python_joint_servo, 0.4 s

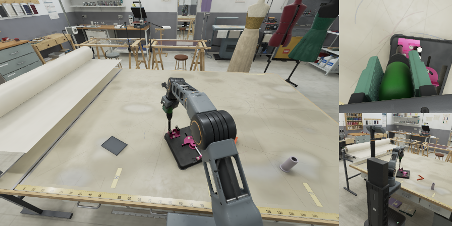R joints -20 44 58 9 60 153, 651 239 1011, 24 23 -94, 69 -72 0, 36. Torso joints 465. Base. Camera 24 174 1502, 76 7 -64, 9 -100 0
arm.servo_j([-0.344, 0.775, 1.021, 0.156, 1.043, 2.665])
arm.gripper.move(0.036)
torso.move(0.465)
base.move(0.000, 0.000, 0.000)

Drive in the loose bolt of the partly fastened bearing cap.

arm.servo_j([-0.345, 0.782, 1.023, 0.154, 1.039, 2.666])
arm.gripper.move(0.027)
